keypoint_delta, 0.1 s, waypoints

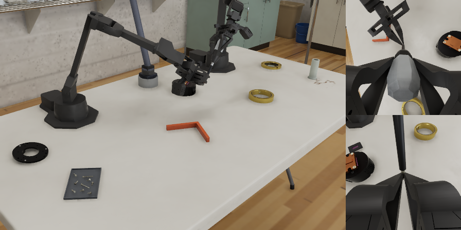R 135 583 1456, 50 69 53, 72 1 -69, 2. L 203 456 1530, -38 83 -42, -27 33 90, 33. Camera 703, 1 45 89, 100 -2 0

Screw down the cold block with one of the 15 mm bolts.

R500499499503500498496500504 L500500499501500497499503505
